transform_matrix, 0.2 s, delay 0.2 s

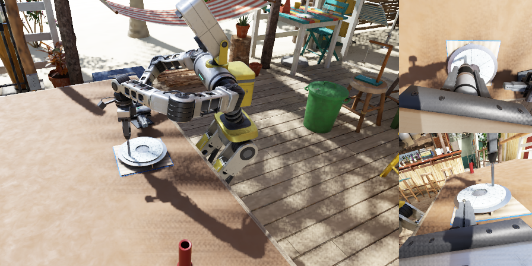R 379 -33 80, -14 98 -12, 99 15 0, 2. L 471 145 174, 0 0 -100, -12 -99 0, 33. Base. Camera 498 1232 873, -25 -79 -55, -96 28 4
right matrix: -0.020 0.989 -0.145 0.379 0.120 0.146 0.982 -0.033 0.993 0.002 -0.122 0.080; gripper: 0.002
left matrix: 0.993 -0.121 0.002 0.471 -0.121 -0.993 0.002 0.145 0.002 -0.002 -1.000 0.174; gripper: 0.033
base: 0.000 0.000 0.000

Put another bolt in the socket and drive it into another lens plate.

right matrix: -0.020 0.989 -0.145 0.379 0.120 0.146 0.982 -0.034 0.993 0.002 -0.122 0.080; gripper: 0.000
left matrix: 0.996 -0.086 0.001 0.468 -0.086 -0.996 0.002 0.140 0.001 -0.002 -1.000 0.183; gripper: 0.023
